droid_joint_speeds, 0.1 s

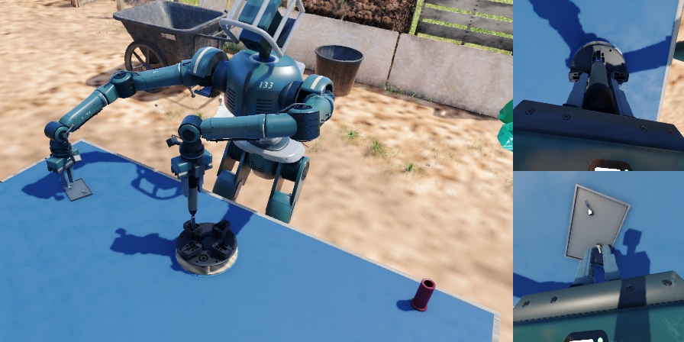R joints 69 58 -84 55 -92 74 -102, 503 -523 35, 0 0 -100, 99 13 0, 15. L joints 106 15 -105 84 -74 81 -48, 482 23 218, 0 0 -100, -91 41 0, 35. Torso joints 376. Base. Camera 1268 615 980, -74 -36 -57, -48 87 7

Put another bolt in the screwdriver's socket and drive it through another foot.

[0.00, -0.01, 0.00, -0.02, 0.00, 0.00, -0.01, 0.86, -0.05, -0.01, -0.02, -0.01, -0.03, -0.04, 0.00, 1.00, 0.000, 0.000, 0.000, 0.00]
